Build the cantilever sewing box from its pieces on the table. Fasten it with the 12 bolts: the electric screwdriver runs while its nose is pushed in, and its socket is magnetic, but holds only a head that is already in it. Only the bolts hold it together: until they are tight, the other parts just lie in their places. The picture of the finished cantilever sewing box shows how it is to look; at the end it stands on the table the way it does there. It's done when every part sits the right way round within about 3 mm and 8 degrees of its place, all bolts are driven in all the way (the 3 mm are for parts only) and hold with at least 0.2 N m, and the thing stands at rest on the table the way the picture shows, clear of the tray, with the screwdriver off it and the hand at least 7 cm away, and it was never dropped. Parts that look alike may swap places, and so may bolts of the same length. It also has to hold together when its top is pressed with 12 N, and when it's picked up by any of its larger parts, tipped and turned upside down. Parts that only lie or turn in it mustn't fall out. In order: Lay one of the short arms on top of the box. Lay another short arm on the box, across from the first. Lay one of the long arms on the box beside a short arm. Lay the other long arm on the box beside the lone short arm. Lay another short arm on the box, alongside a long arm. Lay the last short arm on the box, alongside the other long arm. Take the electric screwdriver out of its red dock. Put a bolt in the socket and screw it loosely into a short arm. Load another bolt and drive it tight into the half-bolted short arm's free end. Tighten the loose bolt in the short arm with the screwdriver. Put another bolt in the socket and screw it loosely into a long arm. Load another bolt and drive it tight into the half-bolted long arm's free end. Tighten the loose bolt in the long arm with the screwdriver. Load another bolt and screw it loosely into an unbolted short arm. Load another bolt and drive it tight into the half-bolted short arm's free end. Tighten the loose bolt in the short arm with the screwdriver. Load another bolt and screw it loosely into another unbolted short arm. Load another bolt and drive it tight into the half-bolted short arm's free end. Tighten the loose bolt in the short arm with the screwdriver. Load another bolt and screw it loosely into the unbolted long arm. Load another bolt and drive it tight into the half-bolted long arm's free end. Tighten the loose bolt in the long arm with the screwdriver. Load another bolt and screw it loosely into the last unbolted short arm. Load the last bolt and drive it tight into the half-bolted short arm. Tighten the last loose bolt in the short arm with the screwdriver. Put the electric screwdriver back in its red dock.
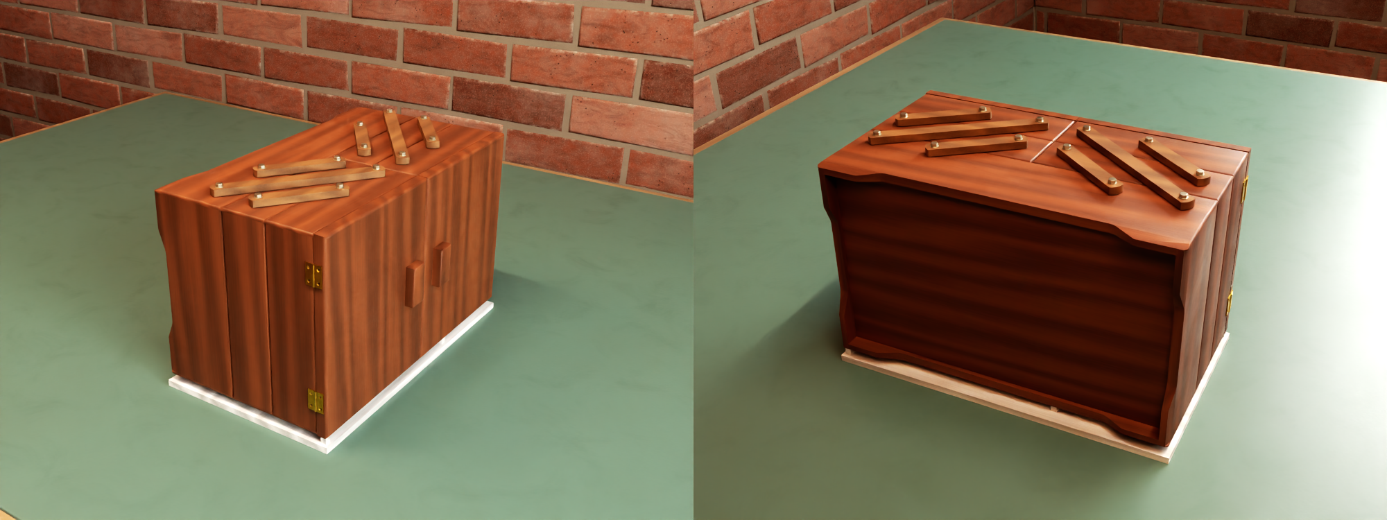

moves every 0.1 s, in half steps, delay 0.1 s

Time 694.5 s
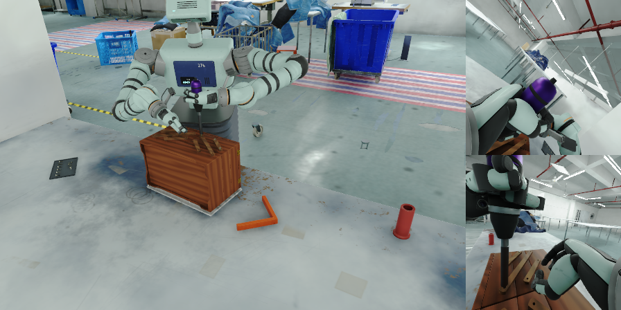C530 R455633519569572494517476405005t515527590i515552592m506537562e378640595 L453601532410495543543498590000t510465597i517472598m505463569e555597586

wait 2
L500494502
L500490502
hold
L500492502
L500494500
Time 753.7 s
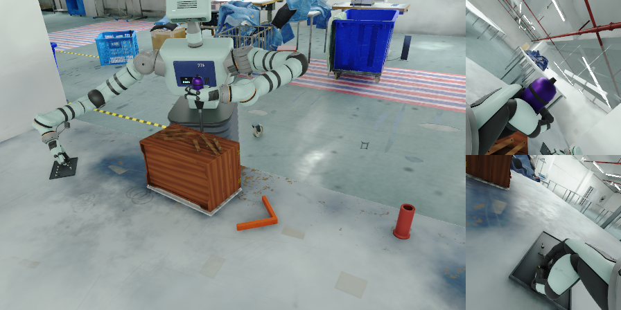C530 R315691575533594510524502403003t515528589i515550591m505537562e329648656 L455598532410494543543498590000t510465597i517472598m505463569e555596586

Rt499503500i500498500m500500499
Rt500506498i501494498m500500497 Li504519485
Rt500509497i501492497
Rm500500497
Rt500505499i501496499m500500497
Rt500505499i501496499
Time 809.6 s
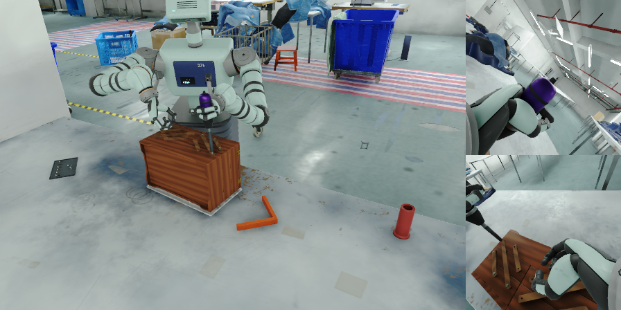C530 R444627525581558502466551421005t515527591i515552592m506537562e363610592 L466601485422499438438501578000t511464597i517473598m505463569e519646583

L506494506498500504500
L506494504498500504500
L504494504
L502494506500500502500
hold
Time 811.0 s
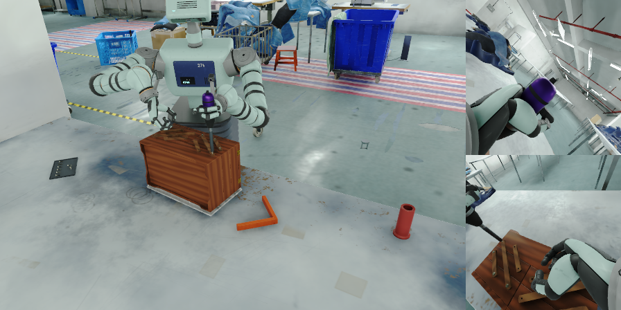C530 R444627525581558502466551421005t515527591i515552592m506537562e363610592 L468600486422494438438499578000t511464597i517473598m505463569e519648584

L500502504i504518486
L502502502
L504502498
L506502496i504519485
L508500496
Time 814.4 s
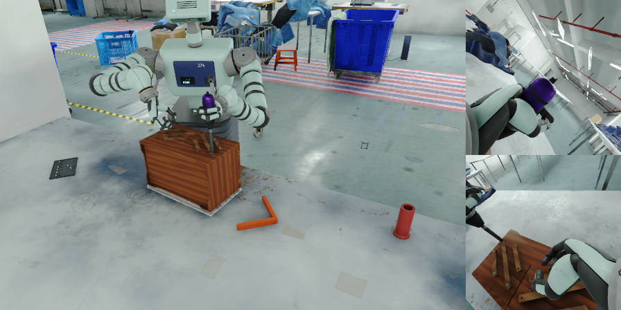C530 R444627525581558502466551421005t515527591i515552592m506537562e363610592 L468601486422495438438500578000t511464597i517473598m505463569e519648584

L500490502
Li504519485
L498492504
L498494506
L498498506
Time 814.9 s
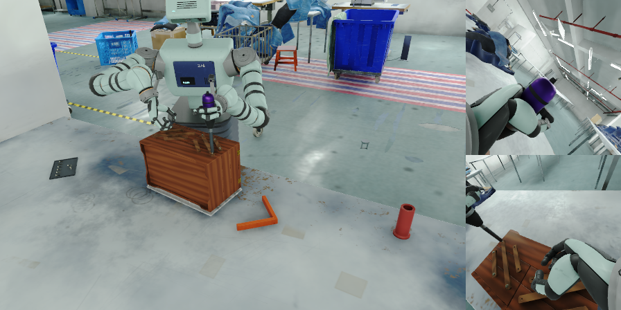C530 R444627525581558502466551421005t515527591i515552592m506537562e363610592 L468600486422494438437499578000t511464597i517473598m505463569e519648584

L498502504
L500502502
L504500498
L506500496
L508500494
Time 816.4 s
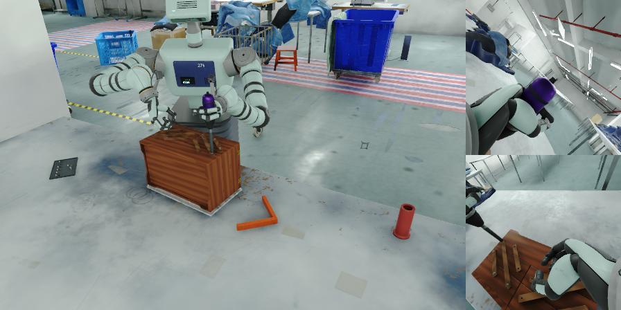C530 R444627525581558502466551421005t515527591i515552592m506537562e363610592 L468601486422495438437499578000t511464597i517473598m505463569e519647584

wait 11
Li504518486
hold
hold
Li504519485
hold
hold
hold
hold
hold
hold
hold
L500502502
L500504502
L500504504
L500504504
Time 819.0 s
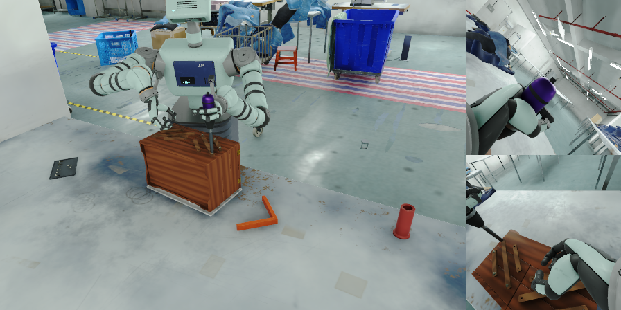C530 R444627526581558502466551421005t515527591i515552592m506537562e363610592 L468601486422495438438499578000t511464597i517473598m505463569e519648584

hold
hold
hold
hold
hold
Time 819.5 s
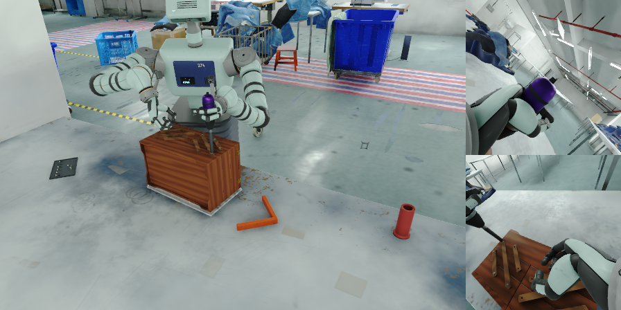C530 R444627526581558502466551421005t515527591i515552592m506537562e363610592 L468602486422495438438500578000t511464597i517473598m505463569e519648584

hold
hold
hold
hold
hold
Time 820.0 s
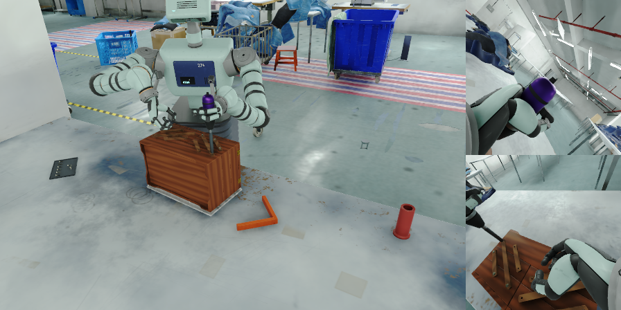C530 R444627526581558502466551421005t515527591i515552592m506537562e363610592 L468602486422495438438500578000t511464597i517473598m505463569e519648584

hold
hold
hold
hold
hold
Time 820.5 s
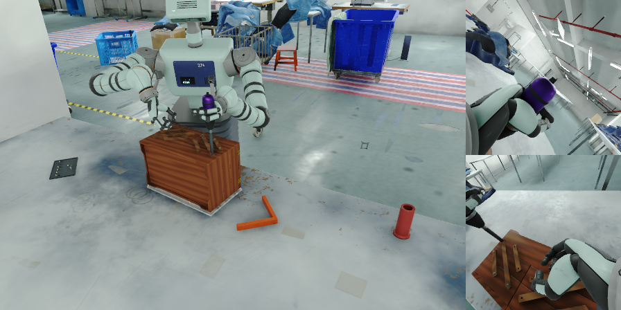C530 R444627526581558502466551421005t515527591i515552592m506537562e363610592 L468602486422495438438500578000t511464597i517473598m505463569e519648584

hold
hold
Li504518486
hold
hold
Li504519485
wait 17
L500504502
L500506502
L502506502
L502506500
hold
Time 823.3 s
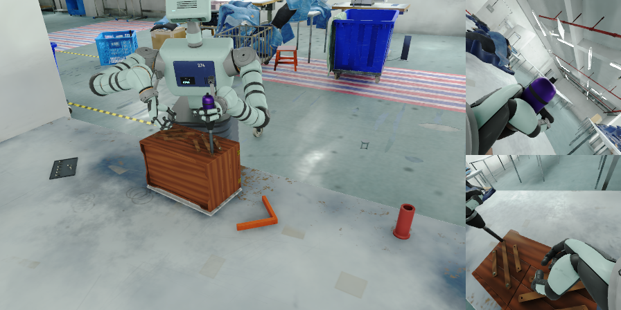C530 R444627526581558502466551421005t515527591i515552592m506537562e363610592 L468602486422495438438500578000t511464597i517473598m505463569e519648584

hold
hold
L500504502
hold
hold
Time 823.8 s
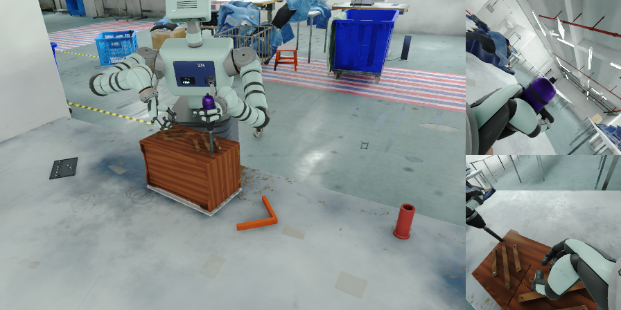C530 R444627526581558502466551421005t515527591i515552592m506537562e363610592 L468602486422495438438500578000t511464597i517473598m505463569e519648584

hold
Li504518486
hold
hold
Li504519485
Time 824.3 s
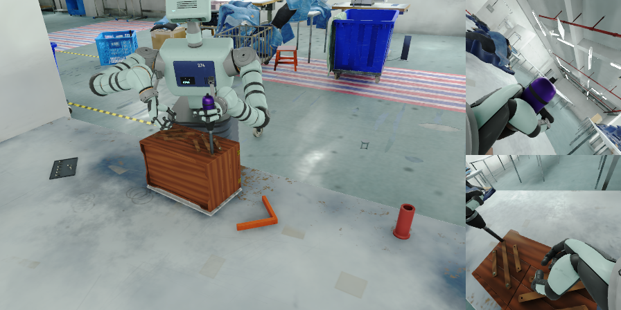C530 R444627526581558502466551421005t515527591i515552592m506537562e363610592 L468602486422495438438500578000t511464597i517473598m505463569e519648584

L500504502
hold
hold
L500504502
L500506502
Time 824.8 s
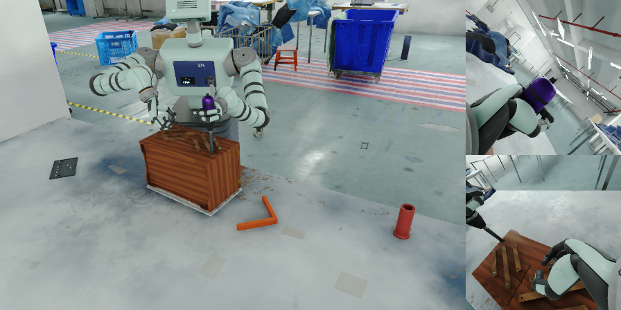C530 R444627526581558502466551421005t515527591i515552592m506537562e363610592 L468603486422495438438500578000t511464597i517473598m505463569e519648584

hold
hold
hold
L502504500
hold
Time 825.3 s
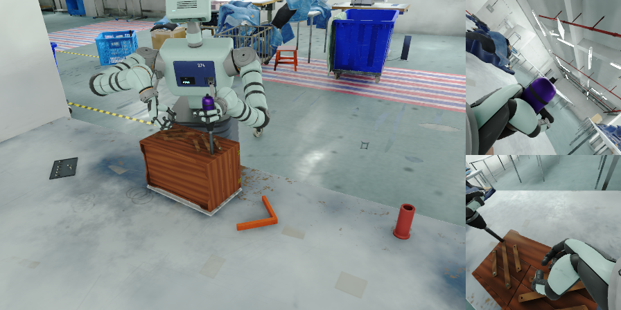C530 R444627526581558502466551421005t515527591i515552592m506537562e363610592 L468603486422495438438500578000t511464597i517473598m505463569e519648584

L500504502
hold
hold
hold
L502504502
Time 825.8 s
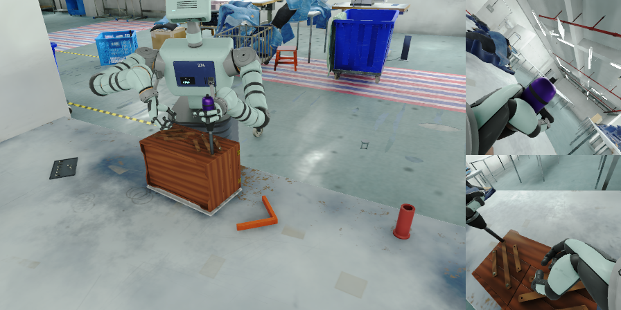C530 R444627526581558502466551421005t515527591i515552592m506537562e363610592 L468603486422495438438500578000t511464597i517473598m505463569e519648584

hold
L500504502
hold
hold
hold
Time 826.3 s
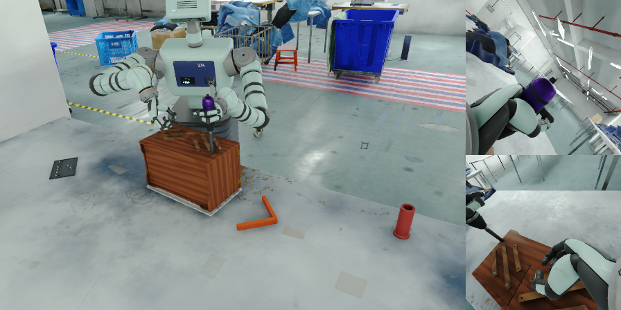C530 R444627526581558502466551421005t515527591i515552592m506537562e363610592 L468603486422495438437500578000t511464597i517473598m505463569e519649585

hold
hold
hold
hold
hold
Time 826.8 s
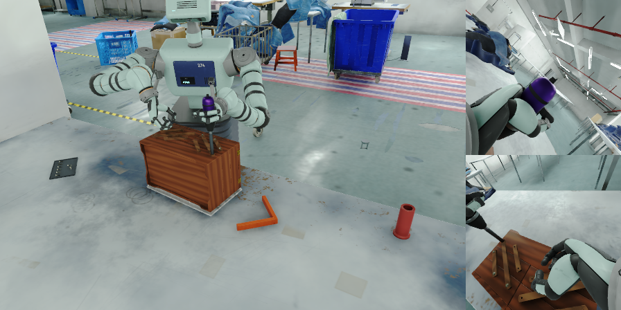C530 R444627526581558502466551421005t515527591i515552592m506537562e363610592 L468603486422495438438500578000t511464597i517473598m505463569e519648585

hold
hold
hold
Li504518486
hold
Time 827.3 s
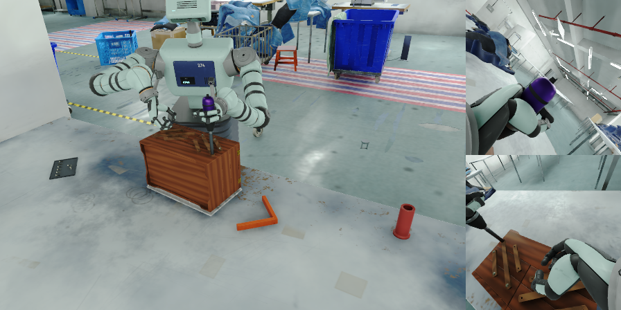C530 R444627526581558502466551421005t515527591i515552592m506537562e363610592 L468603486422495438438500578000t511464597i517473598m505463569e519648585

hold
Li504519485
hold
hold
hold
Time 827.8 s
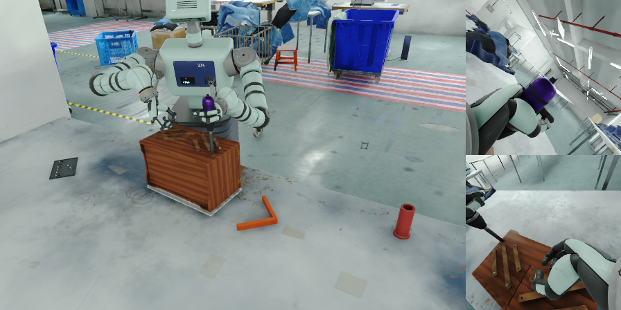C530 R444627526581558502466551421005t515527591i515552592m506537562e363610592 L468603486422495438438500578000t511464597i517473598m505463569e519648585

hold
hold
hold
hold
hold
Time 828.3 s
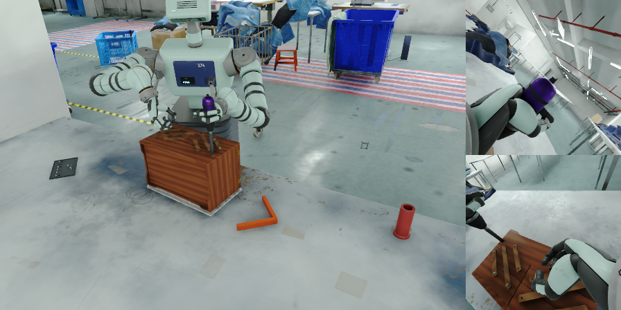C530 R444627526581558502466551421005t515527591i515552592m506537562e363610592 L468603486422495438438500578000t511464597i517473598m505463569e519648585

hold
hold
hold
hold
hold
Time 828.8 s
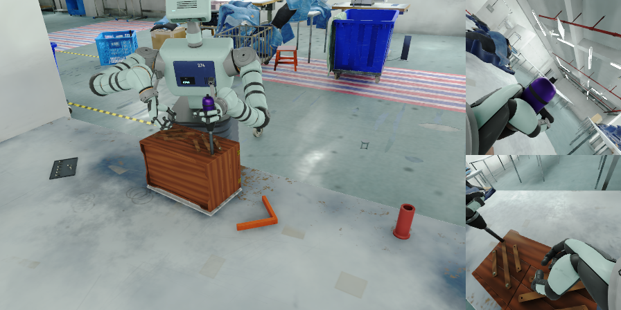C530 R444627526581558502466551421005t515527591i515552592m506537562e363610592 L468603486422495438438500578000t511464597i517473598m505463569e519648585

hold
hold
hold
hold
L500500502
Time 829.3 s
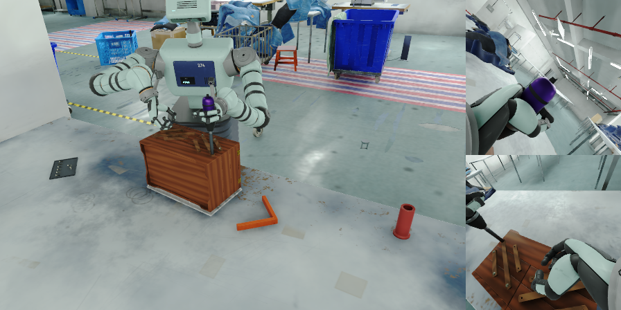C530 R444627526581558502466551421005t515527591i515552592m506537562e363610592 L468603486422495438438500578000t511464597i517473598m505463569e519648585

L500496500
L502490500
L502480502500498502500
L503468512500496504500
L503456526500494506500e488496497
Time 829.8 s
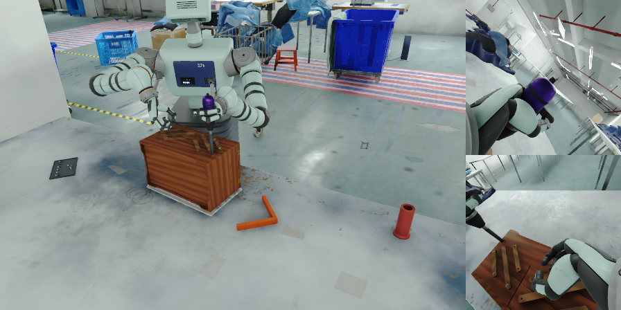C530 R444627525581558502466551421005t515527591i515552592m506537562e363610592 L468601486423495437437499577000t511464597i517473598m505463569e518648584

L500458544503490510500
L499464558505484514500
L500476568505482516500e453532521
L500488576505482518500
L500500576507482516500
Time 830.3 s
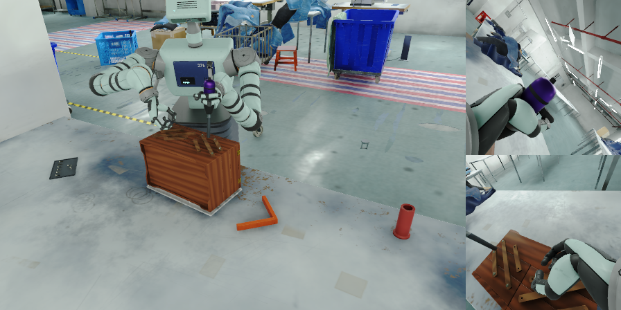C530 R444627525581558502466551421005t515527591i515552592m506537562e363610592 L469593500432488428429488569000t511464597i517473598m505463569e507655589

L502512572507484516500e452538541
L503520558505486514500
L504524538502490508500i504518486
L501520518502494504500
L498512506
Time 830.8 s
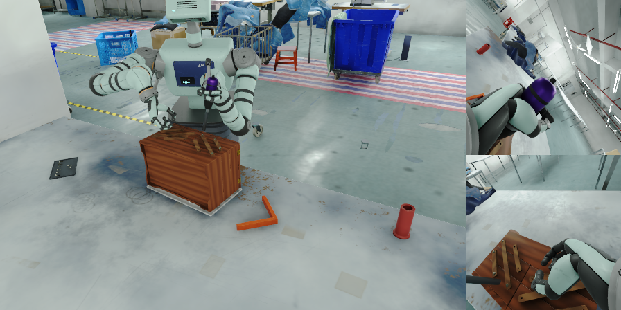C530 R444627526581558502466551421005t515527591i515552592m506537562e363610592 L471598515443483419423477559000t511464597i517473598m505463569e499663598

L500506502i504519485
L500500502502500500500
hold
hold
hold
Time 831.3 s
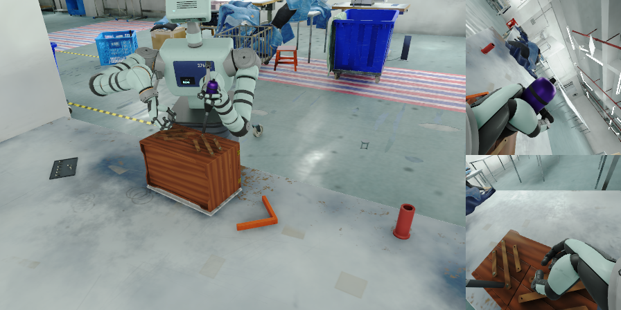C530 R444627525581558502466551421005t515527591i515552592m506537562e363610592 L471599515444484419423476558000t511464597i517472598m505463569e499664599

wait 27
Li504518486
hold
hold
Li504519485
hold
hold
hold
hold
hold
hold
hold
hold
L500498504
L502502504
L502504504
L500504504
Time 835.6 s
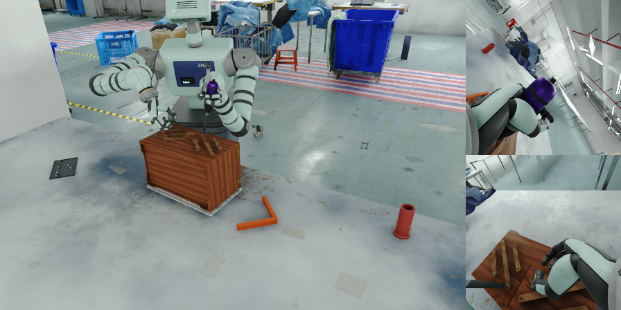C530 R444627525581558502466551421005t515527591i515552592m506537562e363610592 L471600515444484419422476558000t511464597i517473598m505463569e499665600

L500502504
L500502502
L498500502e508500498
hold
L496500502
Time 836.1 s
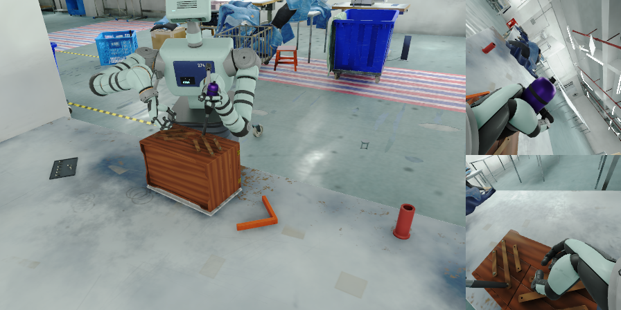C530 R444627526581558502466551421005t515527591i515552592m506537562e363610592 L471601515444484419422476558000t511464597i517473598m505463569e500665600

L492500502
L490498503
L490496505
L492496504
hold
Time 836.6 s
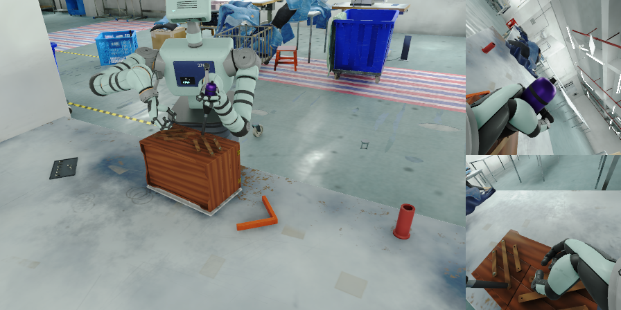C530 R444627525581558502466551421005t515527591i515552592m506537562e363610592 L469601515444484419422476558000t511464597i517473598m505463569e499665600

L488496505498498492500
L472496508497498478500
L464498508494500468500
L464498508494500468500e519492485
L476498505497500478500
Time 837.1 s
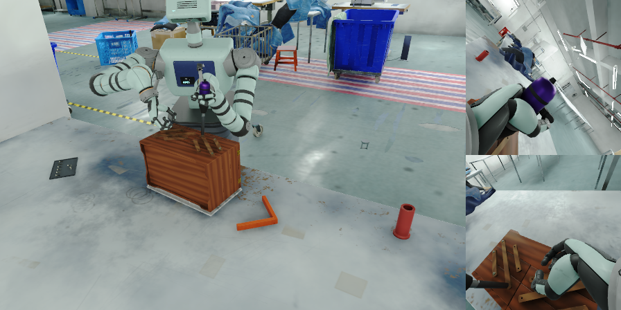C530 R444627526581558502466551421005t515527591i515552592m506537562e363610592 L463601516442492419419493559000t511464597i517473598m505463569e501663598

hold
L500498502
hold
hold
Li504518486
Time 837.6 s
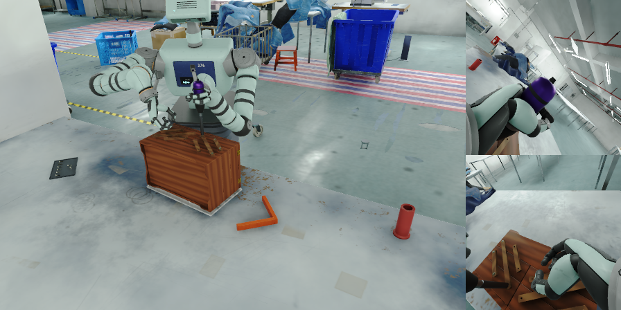C530 R444627526581558502466551421005t515527591i515552592m506537562e363610592 L461601517441495419419498559000t511464597i517473598m505463569e501663597

hold
hold
Li504519485
hold
hold
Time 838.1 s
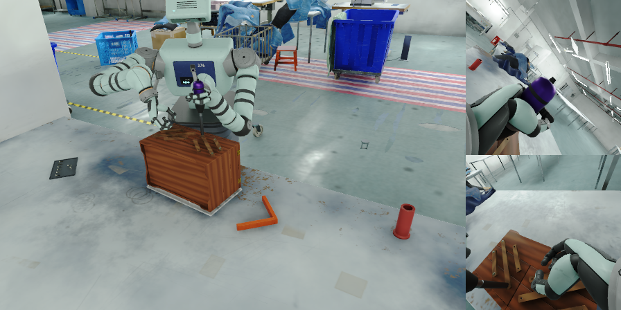C530 R444627525582558502466551421005t515527591i515552592m506537562e363610592 L461601517441495419419498559000t511464597i517473598m505463569e501663597

hold
hold
hold
hold
hold
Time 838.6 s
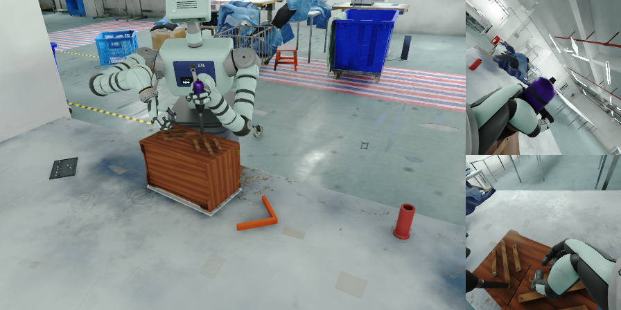C530 R444627525582558502466551421005t515527591i515552592m506537562e363610592 L461601517441495419419498559000t511464597i517472598m505463569e501663597

hold
hold
L500500504
L500504504
L502506502
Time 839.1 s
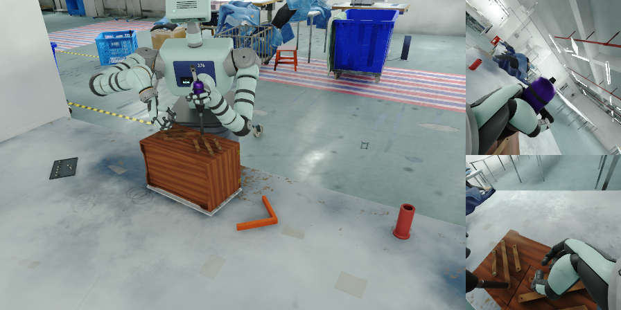C530 R444627525581558502466551421005t515527591i515552592m506537562e363610592 L461601517442495419419499559000t511464597i517473598m505463569e501663597

L502506502
hold
L500504500
L500506500
hold
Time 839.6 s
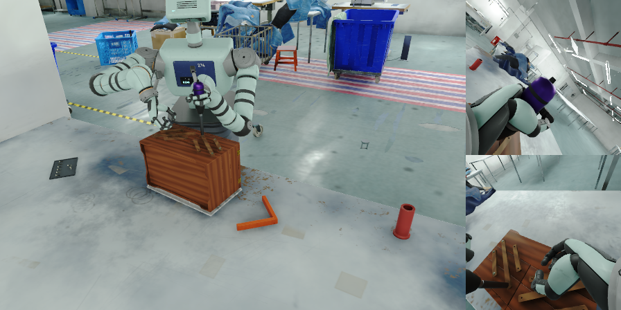C530 R444627526582558502466551421005t515527591i515552592m506537562e363610592 L460602517441496419419499559000t511464597i517473598m505463569e501663598

hold
L502506500
hold
hold
hold
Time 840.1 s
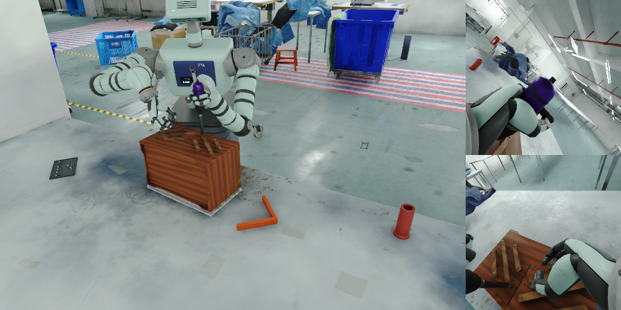C530 R444627526582558502466551421005t515527591i515552592m506537562e363610592 L460603517441496419419499559000t511464597i517473598m505463569e501664598

L502502502
hold
hold
hold
hold
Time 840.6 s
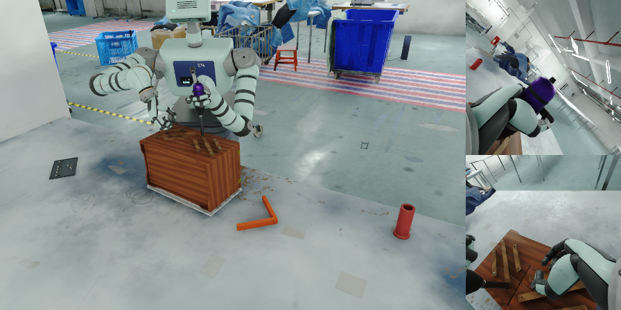C530 R444627526582558502466551421005t515527591i515552592m506537562e363610592 L460603517441496419419499559000t511464597i517473598m505463569e501664598

L502502502
hold
hold
Li504518486
L502502502
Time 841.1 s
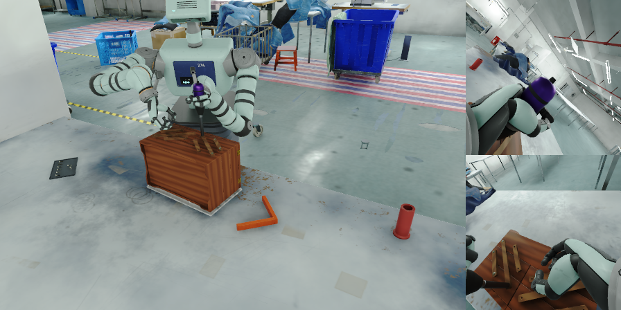C530 R444627526582558502466551421005t515527591i515552592m506537562e363610592 L460603517441496419419499559000t511464597i517473597m505463569e502664598

hold
L502502502i504519485
hold
L500502502
hold
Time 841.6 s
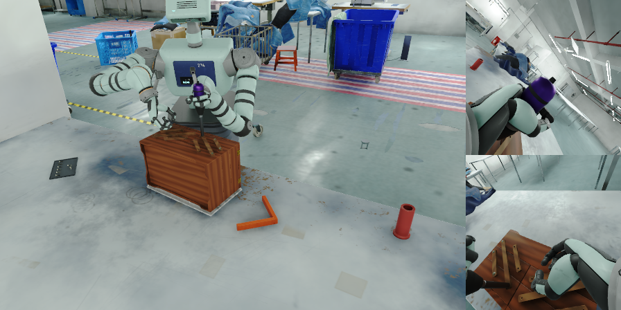C530 R444627526582558502466551421005t515527591i515552592m506537562e363610592 L461603517442496419419499558000t511464597i517472598m505463569e501664598

hold
hold
hold
hold
hold
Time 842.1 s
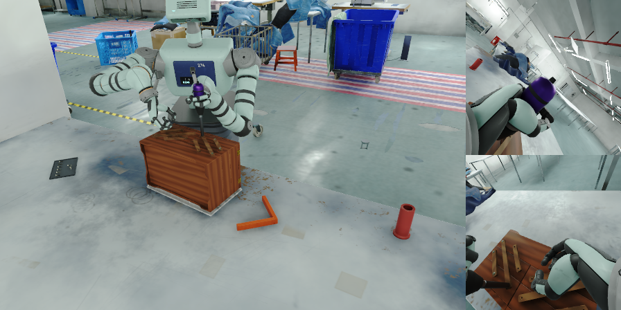C530 R444627526582558502466551421005t515527591i515552592m506537562e363610592 L460603517441496419419499559000t511464597i517472598m505463569e502664598

hold
hold
hold
hold
L502498500
L502492502
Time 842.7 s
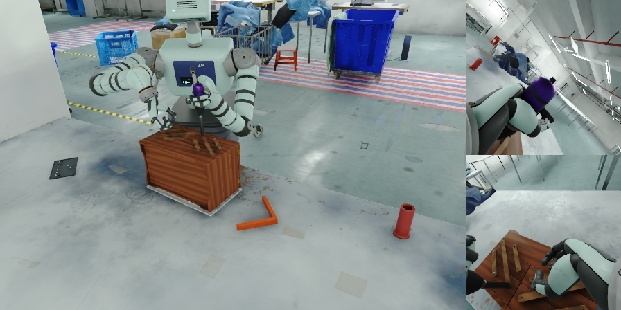C530 R444627526582558502466551421005t515527591i515552592m506537562e363610592 L460603517441496419419499559000t511464597i517473598m505463569e501664598

L502486502
L502482502
L502478504
L500476506
L500480506
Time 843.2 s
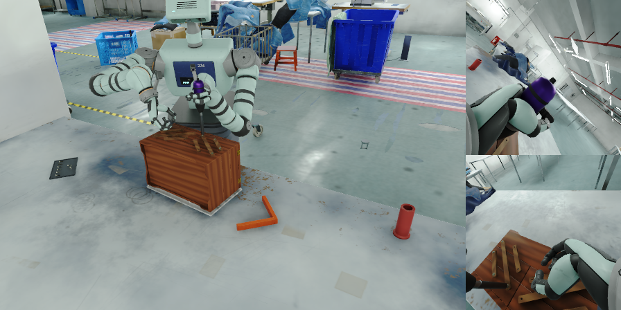C530 R444627525581558502466551421005t515527591i515552592m506537562e363610592 L461599517441495419419498559000t511464597i517473598m505463569e500662597

L500486504
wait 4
L500496502
hold
hold
hold
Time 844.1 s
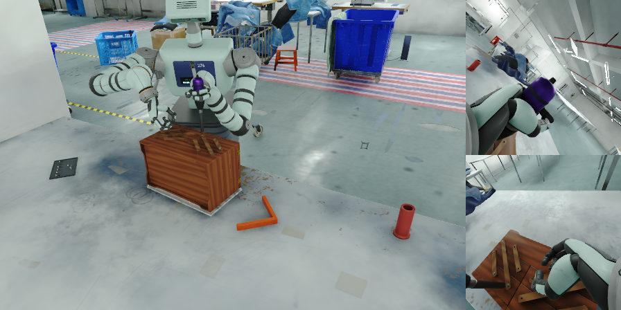C530 R444627525581558502466551421005t515527591i515552592m506537562e363610592 L461598517441495419419499559000t511464597i517473598m505463569e499662596

hold
hold
hold
hold
Li504518486
hold
hold
Li504519485
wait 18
R496492504500502500500
R486484507502504504500
R469478514502504508500
R445476521503506512500
R425482528505510516500
